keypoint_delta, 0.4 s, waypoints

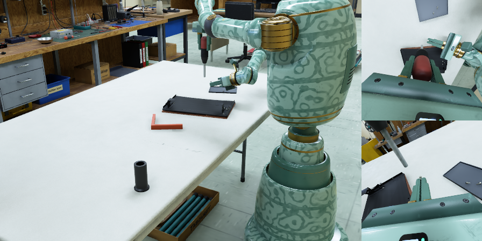R 151 570 1840, -75 35 55, 62 11 78, 2. L 108 386 1843, 0 100 -1, 81 0 -59, 36. Base. Camera 648, -1 38 92, 100 2 0

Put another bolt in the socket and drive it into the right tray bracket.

R479511492495473508488468502 L500499500492500506508500494
